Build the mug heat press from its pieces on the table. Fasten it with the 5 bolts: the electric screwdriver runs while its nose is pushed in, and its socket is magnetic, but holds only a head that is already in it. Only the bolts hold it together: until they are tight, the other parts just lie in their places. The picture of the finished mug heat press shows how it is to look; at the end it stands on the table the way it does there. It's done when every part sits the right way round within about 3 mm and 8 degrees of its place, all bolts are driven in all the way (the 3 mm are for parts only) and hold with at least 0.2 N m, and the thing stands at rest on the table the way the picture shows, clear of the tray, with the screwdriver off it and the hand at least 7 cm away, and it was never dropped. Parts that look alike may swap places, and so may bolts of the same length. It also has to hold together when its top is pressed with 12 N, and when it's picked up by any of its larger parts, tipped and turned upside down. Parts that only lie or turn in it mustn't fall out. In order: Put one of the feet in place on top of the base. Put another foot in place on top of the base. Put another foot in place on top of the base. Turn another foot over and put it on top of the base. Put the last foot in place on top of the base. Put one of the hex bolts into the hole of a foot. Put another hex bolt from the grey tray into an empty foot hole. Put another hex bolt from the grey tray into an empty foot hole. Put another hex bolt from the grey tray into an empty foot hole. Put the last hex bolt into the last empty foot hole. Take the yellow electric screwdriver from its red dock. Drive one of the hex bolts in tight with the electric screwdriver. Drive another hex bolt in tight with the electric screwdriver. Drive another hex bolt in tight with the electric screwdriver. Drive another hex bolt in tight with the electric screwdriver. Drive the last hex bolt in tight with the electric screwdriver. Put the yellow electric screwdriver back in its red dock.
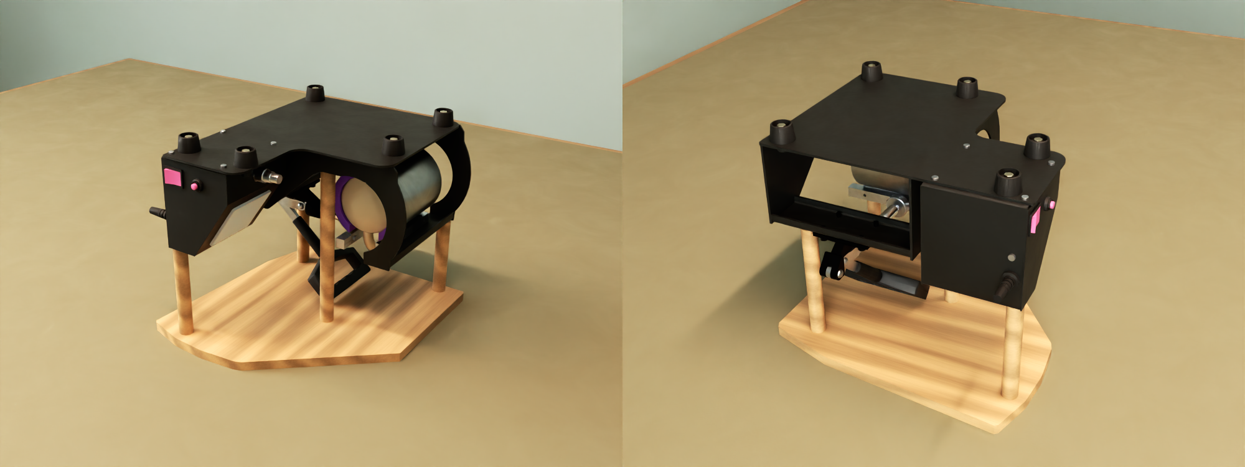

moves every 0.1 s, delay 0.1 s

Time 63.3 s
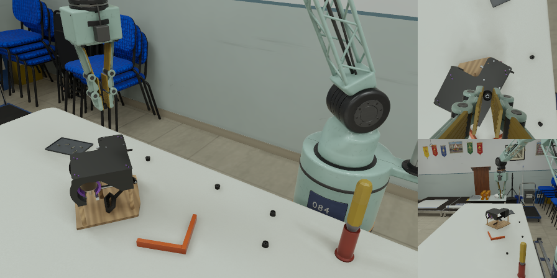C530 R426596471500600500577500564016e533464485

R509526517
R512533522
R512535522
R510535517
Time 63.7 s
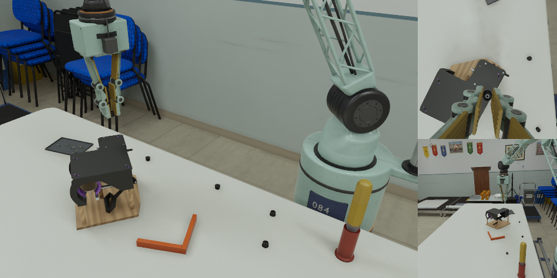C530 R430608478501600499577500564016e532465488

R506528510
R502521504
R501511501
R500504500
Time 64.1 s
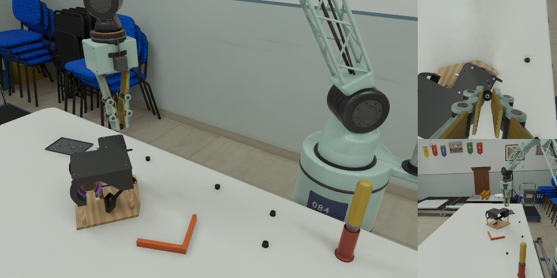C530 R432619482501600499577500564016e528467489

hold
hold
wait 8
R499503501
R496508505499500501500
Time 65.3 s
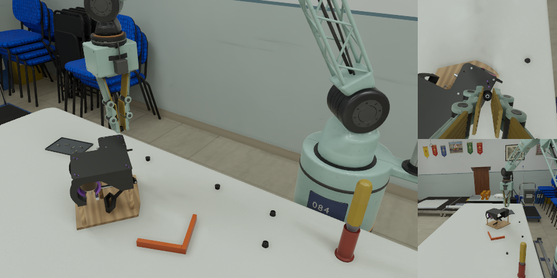C530 R432620482500600500577500564016e528467489

R495512507
R496514506
R497513504
R498509502
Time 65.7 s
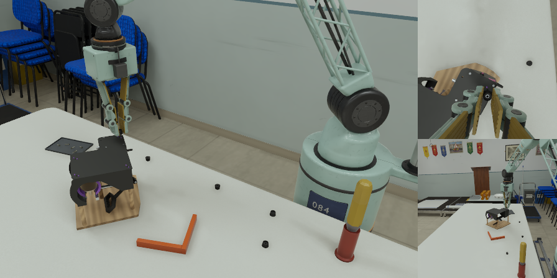C530 R431625484500600498577501564016e524469490

R500504501
R500502500
R500503500500496501500
R500503499500489500500
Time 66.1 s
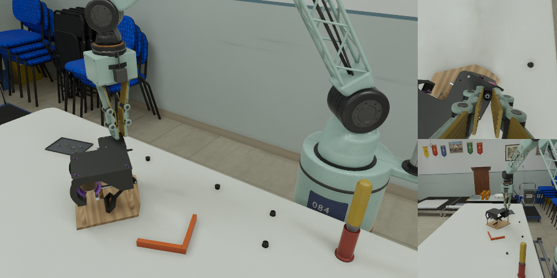C530 R430627485499600499576501565016e524469490

R500503499500492500500
R500503499500504499500
R501503499500513500500
R501503499499516500500
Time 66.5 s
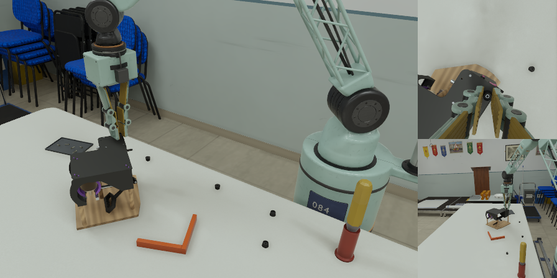C530 R430627485499600499575501566016e524469490

R501502500
R501502500500497499500
R500502500500488499500
R500502500500484500500
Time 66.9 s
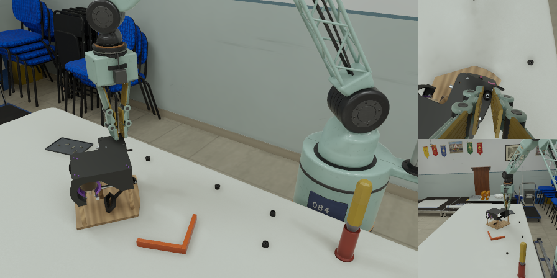C530 R430627485499600499578501562016e524469490

hold
R500502500500503500500
R499501500500513499500
R499501499500516499500
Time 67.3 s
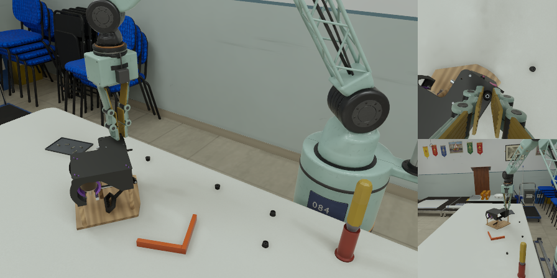C530 R430627485499600499575502566016e523469490

hold
R500502500500497501500
R501502500500491501500
hold
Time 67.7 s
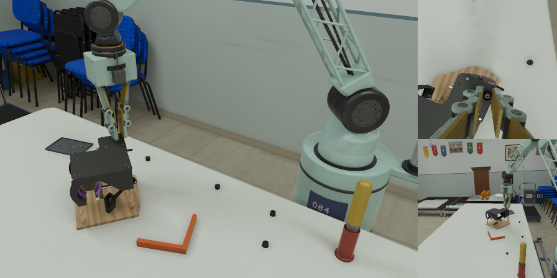C530 R430627485499600499578502562016e524469490

hold
hold
hold
hold
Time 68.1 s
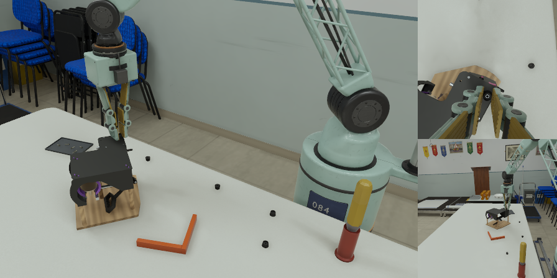C530 R430627485499600499577502564016e524469490

R500502500500500499515
R500502500500500499511
hold
hold
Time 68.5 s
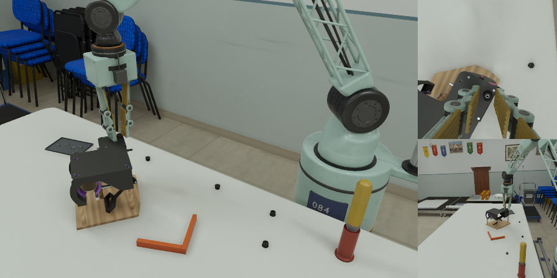C530 R430627485499600499577501564029e523470490

hold
hold
R500499500500500500503
R500493500
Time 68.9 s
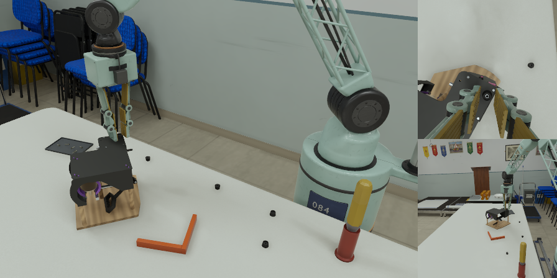C530 R430627485499600499577501564027e524469490

R500486499
R500481499
R500482500
R500489501
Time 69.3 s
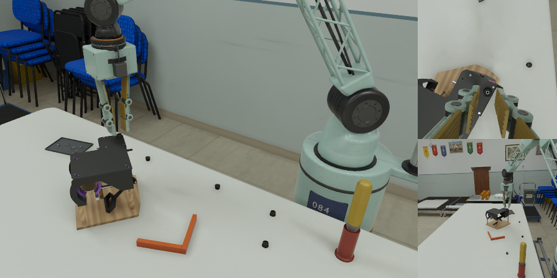C530 R430621484499600499577501564030e527467490

R500496500
hold
hold
hold
hold
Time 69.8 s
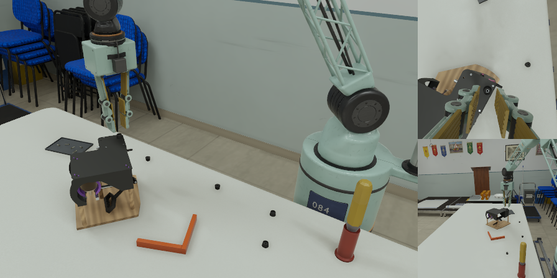C530 R430620484499600499577501564030e528467490

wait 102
R499499500
R495494500
R489487501
R475486501500502500500
R460489501500504500504
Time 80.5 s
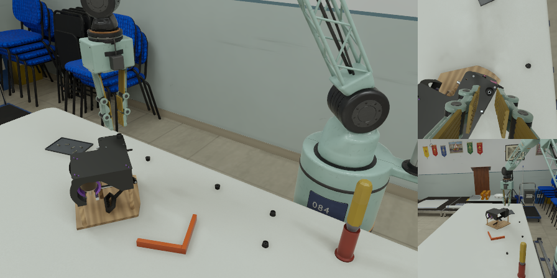C530 R427616485499600499577501564030e526468490

R450495501500508499500
R447497501500512500500
R445500501500516501500
R444501501500520501500
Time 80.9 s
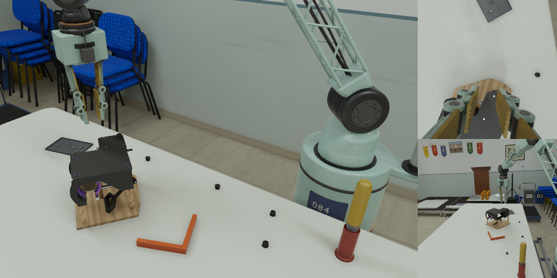C530 R406613485501600499585500553034e510479490

R443503501500522502500
R444503501500523502500
R445501503500523502500
R446502506500524502505
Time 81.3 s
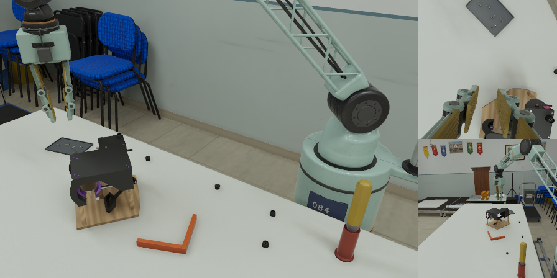C530 R383613485501600499597499523034e492495490

R449502513500524502500
R452503521500523502500
R469506533500523502500
R490508543500524503500
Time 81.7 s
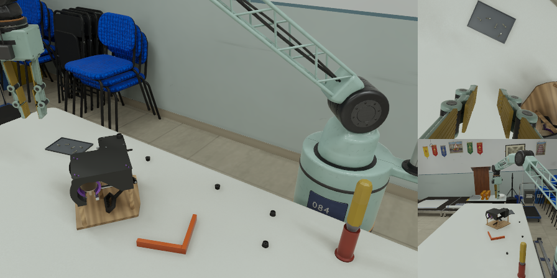C530 R362613492501600500599499488039e477514494

R515513540500524503500
R533520530500524502500
R543525517501523501503
R547525512501523500503
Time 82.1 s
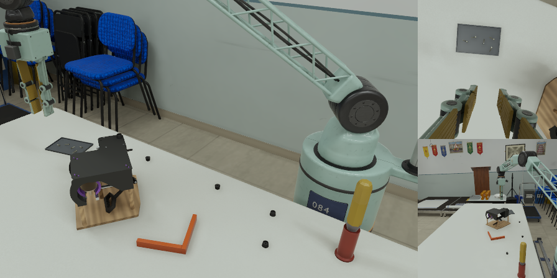C530 R370620506499600499589500454039e486503502

R548525506501523500503
R548525503501523499497
R548525501500523499500
R547527501500523498500
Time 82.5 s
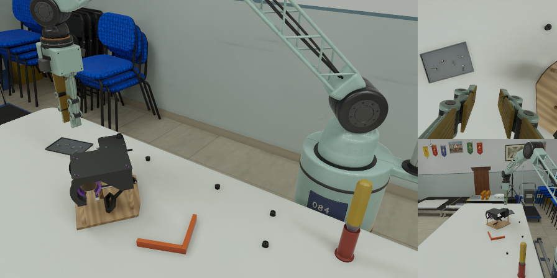C530 R390632509498600500568501427038e497491502

R547526501500522498500
R546527501500521498500
R547528502500518498500
R546529501500515498500
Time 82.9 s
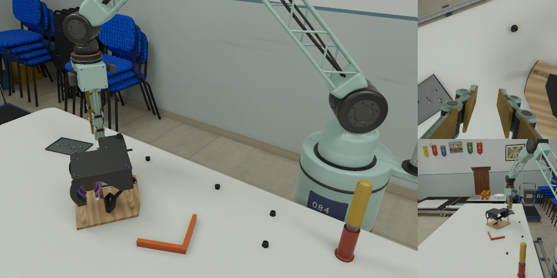C530 R410643510498600500541501409038e504484503

R541528501500511498500
R535528501500507498500
R523524501500503498500
R512519500
